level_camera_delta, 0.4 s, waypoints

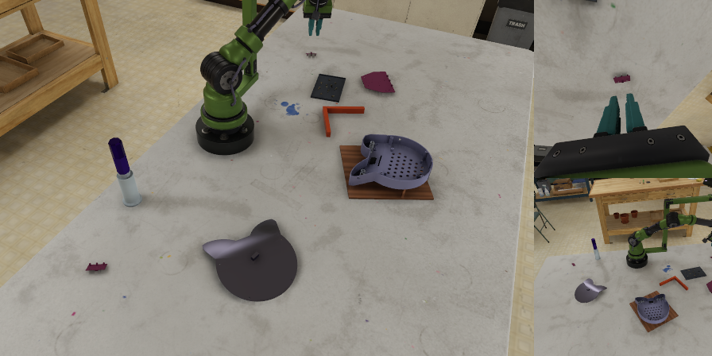R 181 711 1482, -1 97 24, -100 0 -2, 15. Camera 811, 1 70 71, 100 -1 0

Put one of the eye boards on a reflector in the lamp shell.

R499537513493500500500
